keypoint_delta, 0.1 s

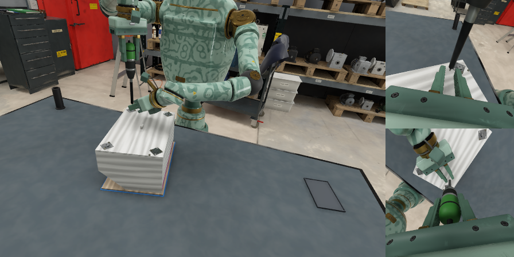R -198 184 758, 0 100 1, -74 0 -67, 35. L -189 367 753, -74 50 46, 53 0 85, 20. Base. Camera 574, 5 51 86, 100 -10 0

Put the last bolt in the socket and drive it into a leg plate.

R500499500493499494507499506 L500500500501500500501500500 B500500500
